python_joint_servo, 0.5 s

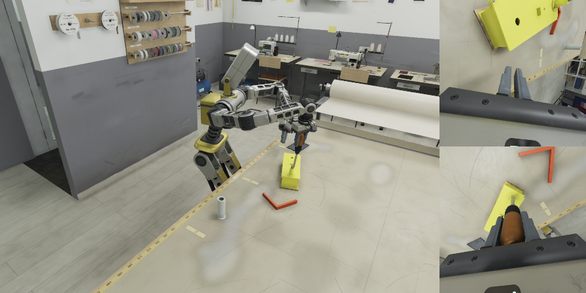R joints 109 37 -92 64 -74 106 -111, 527 -261 298, -7 8 -99, -65 -76 -1, 33. L joints 92 49 -105 113 -67 40 24, 400 50 135, 0 -68 -73, -43 -66 62, 8. Torso joints 356. Base. Camera 639 -1623 982, -33 81 -48, 93 38 1
right.servo_j([1.901, 0.652, -1.612, 1.109, -1.298, 1.857, -1.938])
right.gripper.move(0.033)
left.servo_j([1.612, 0.862, -1.836, 1.976, -1.162, 0.698, 0.414])
left.gripper.move(0.008)
torso.move(0.356)
base.move(0.000, 0.000, 0.000)

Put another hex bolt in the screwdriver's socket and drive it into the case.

right.servo_j([1.817, 0.662, -1.607, 1.057, -1.282, 1.812, -2.003])
right.gripper.move(0.000)
left.servo_j([1.784, 0.876, -2.037, 1.922, -1.288, 0.914, 1.095])
left.gripper.move(0.009)
